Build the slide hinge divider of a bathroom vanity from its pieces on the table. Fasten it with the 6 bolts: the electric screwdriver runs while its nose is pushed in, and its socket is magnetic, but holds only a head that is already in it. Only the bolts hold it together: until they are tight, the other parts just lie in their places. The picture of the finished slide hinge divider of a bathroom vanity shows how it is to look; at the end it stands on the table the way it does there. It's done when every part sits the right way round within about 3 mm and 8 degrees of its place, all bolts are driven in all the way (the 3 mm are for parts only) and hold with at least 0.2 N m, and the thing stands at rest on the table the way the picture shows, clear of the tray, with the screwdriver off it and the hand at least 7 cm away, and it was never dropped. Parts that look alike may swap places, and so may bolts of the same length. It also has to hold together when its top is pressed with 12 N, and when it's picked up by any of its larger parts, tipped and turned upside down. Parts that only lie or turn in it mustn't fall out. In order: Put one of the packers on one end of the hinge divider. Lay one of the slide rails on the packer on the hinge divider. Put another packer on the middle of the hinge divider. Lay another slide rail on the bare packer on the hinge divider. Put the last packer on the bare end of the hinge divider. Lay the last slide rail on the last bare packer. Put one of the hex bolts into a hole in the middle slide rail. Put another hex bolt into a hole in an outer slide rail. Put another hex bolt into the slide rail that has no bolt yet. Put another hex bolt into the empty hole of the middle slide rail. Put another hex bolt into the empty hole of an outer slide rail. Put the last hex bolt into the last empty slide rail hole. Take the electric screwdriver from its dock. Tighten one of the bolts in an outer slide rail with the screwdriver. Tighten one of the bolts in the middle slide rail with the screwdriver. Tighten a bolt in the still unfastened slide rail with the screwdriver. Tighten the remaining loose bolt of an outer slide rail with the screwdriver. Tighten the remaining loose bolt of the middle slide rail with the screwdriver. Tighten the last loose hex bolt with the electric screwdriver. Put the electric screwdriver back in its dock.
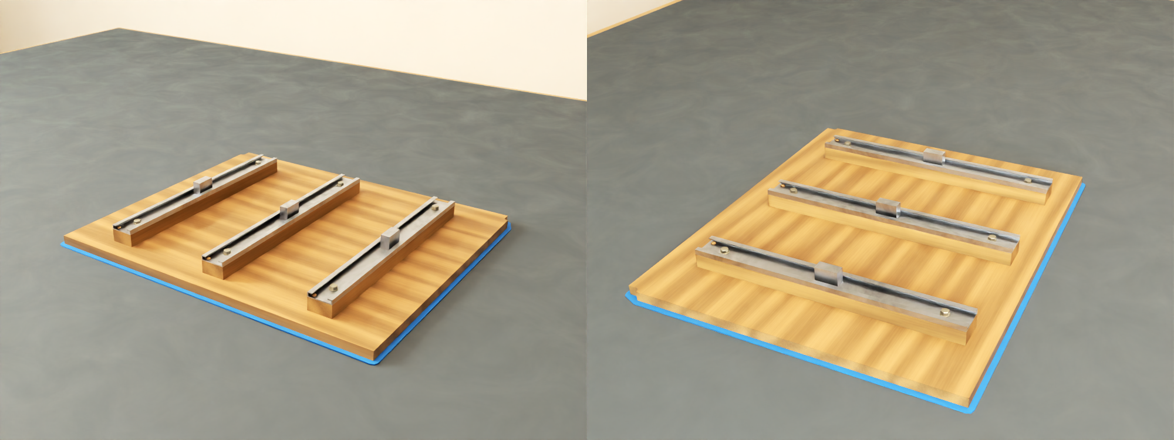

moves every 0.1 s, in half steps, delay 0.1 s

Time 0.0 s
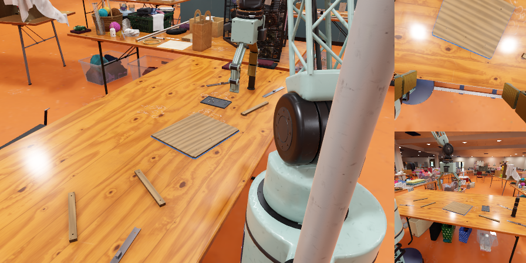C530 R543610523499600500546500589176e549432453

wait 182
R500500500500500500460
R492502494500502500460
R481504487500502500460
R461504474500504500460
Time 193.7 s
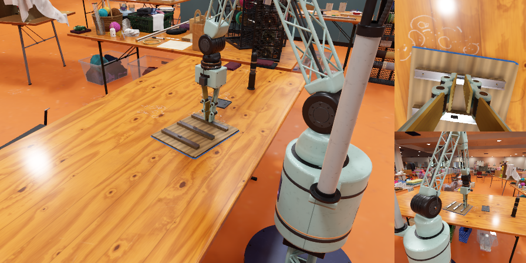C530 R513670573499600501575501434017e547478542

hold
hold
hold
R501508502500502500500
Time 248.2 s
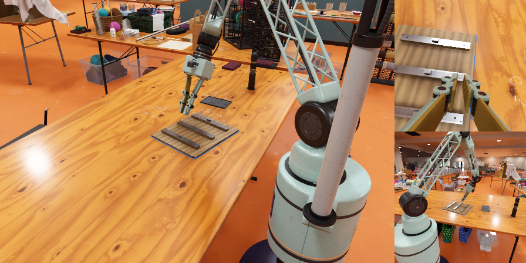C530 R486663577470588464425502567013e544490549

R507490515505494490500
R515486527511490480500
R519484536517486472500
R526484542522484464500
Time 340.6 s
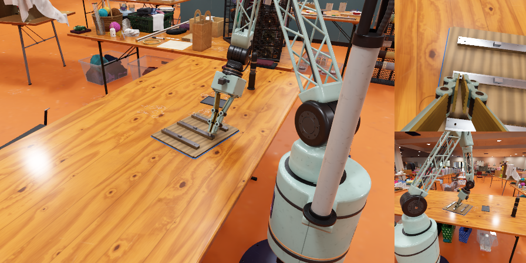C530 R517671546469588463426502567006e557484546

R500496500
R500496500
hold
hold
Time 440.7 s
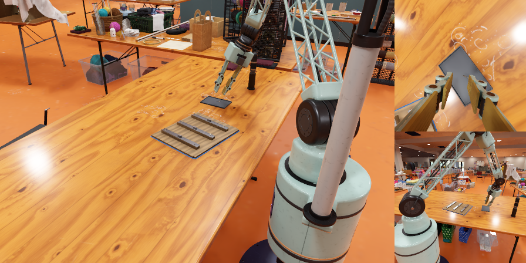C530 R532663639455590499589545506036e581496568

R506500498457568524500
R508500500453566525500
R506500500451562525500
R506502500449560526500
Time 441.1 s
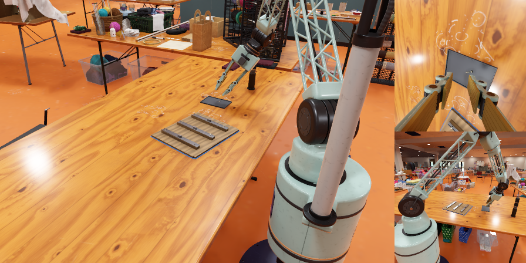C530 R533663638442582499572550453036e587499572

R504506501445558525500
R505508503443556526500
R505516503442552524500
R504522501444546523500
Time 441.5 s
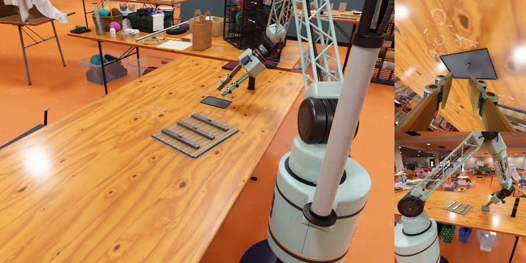C530 R534664639427568497527526407036e597508582

R500530500457532517500
R493532498474520512500
R489524499489508505500
R491518499
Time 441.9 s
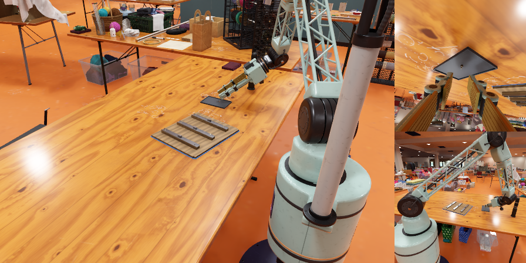C530 R533669639420559497505501400036e600516588

R496508499500500500500
hold
hold
hold
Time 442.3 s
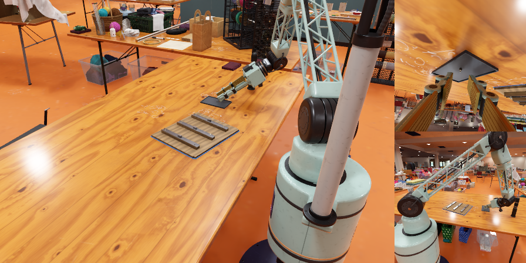C530 R532671639419559497504500400036e600518590

hold
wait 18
R500500500500500500476
R499504502500496500500
R495508506500494500500
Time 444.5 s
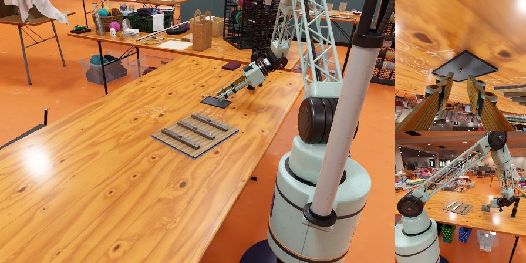C530 R532672639419559496504500400025e600518589

R495510504500494500500
R496508501500494500500
R496508501
R498510501
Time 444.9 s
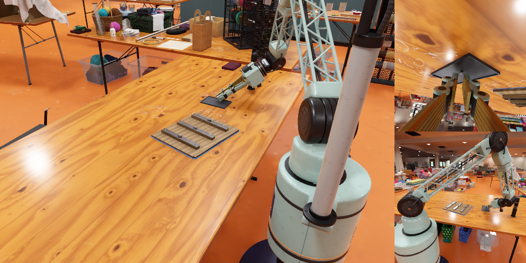C530 R531673640419559493509500400012e599521591

R499508498
hold
R500504500
R502504501
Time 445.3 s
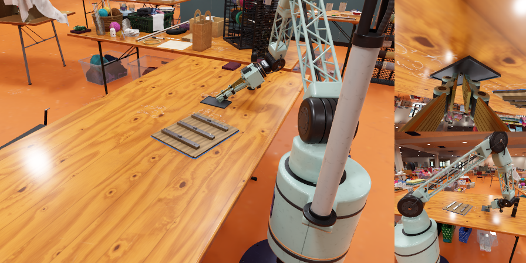C530 R531675640419559493509500400012e599522592

R500504500
R500504500
R500506500
R500500500
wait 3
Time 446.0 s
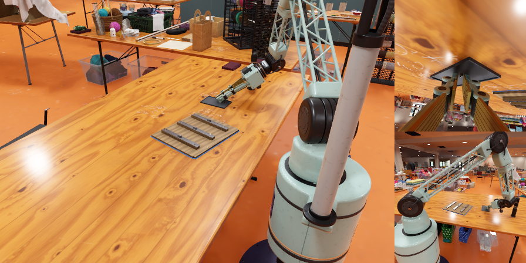C530 R531675640419559493509500400012e599522593

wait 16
R500500500500500500488
R499502498
R499504498
hold
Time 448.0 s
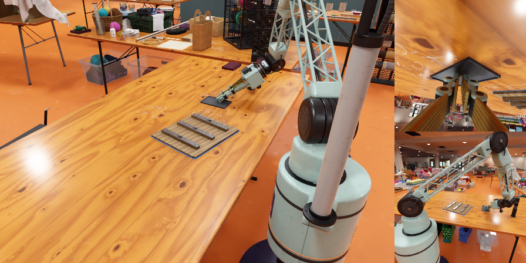C530 R531675640419559493509500400006e599522593

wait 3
R498500501
R498496501
R500490500
R502486501
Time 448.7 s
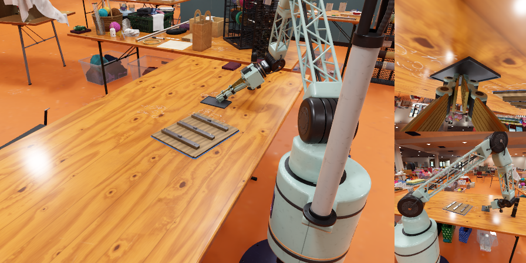C530 R531675640419559493509500400006e599522592

R502486501
R500490500
R500494500
hold
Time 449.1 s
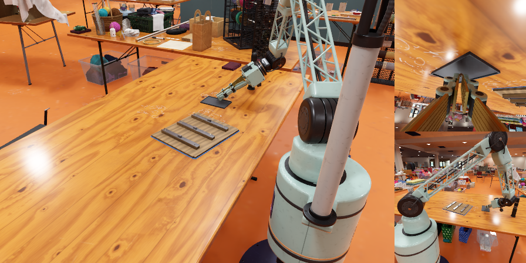C530 R531672640420559493509500400006e599520591

hold
hold
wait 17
R499498498
R497486490498498499500
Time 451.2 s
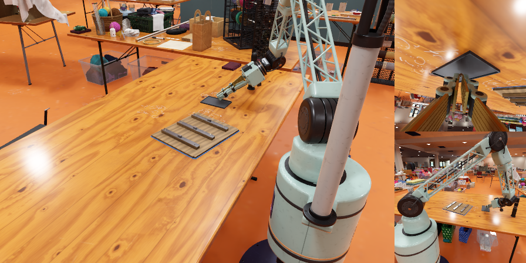C530 R531672640419559493509500400006e599520591

R494468481496496493500
R483458457491490484500
R472460429484484474500
R467466412481480466500
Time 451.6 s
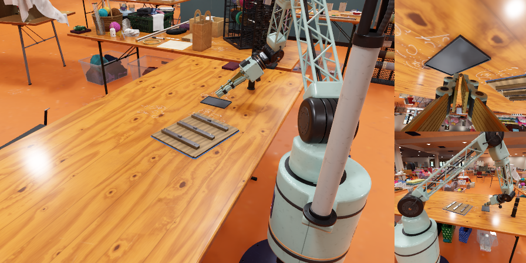C530 R529665633424564487513494401006e596513586

R469472405482478462500
R472480402483478459500
R474486401487480456500
R474490401490480455500
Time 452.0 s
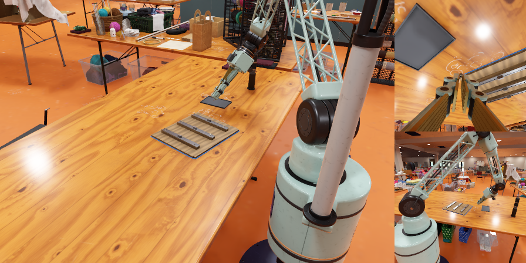C530 R522660612447579470522479405006e581499572

R471492398495478456500
R468494401499478456500
R468494407504480459500
R469494413507482460500
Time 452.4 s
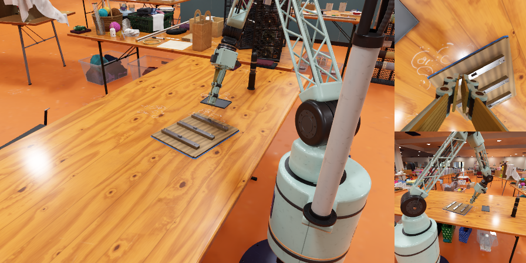C530 R515658591478591464526470408006e563490557

R472494416508482464500
R474494420511480467500
R475494424514480471500
R475494426515480474500
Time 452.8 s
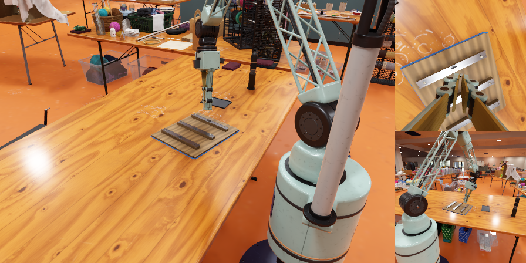C530 R508657571509596473532472410006e543482536

R476496428516480478500
R476496428517480480500
R476494430519480482500
R477496432518480484500
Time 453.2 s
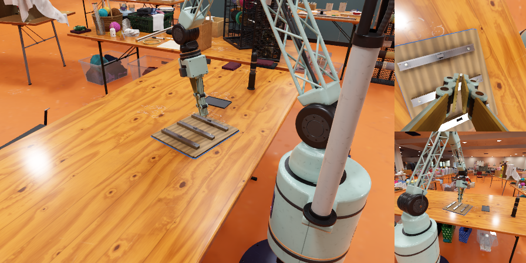C530 R503656555527596490542479412006e532479519

R476494434519480486500
R474494435518480490500
R476500434519478492500
R480510433517478493500
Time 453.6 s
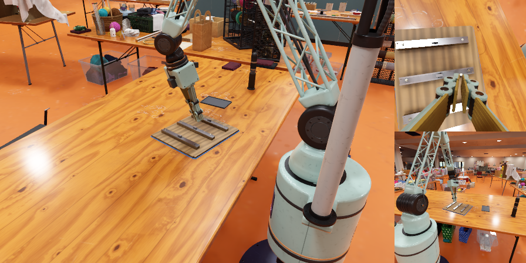C530 R498655542534594507553487416006e526477506

R477514432515478495500
R477514432514476498500
R477514432514476498500
R479516439513480500500
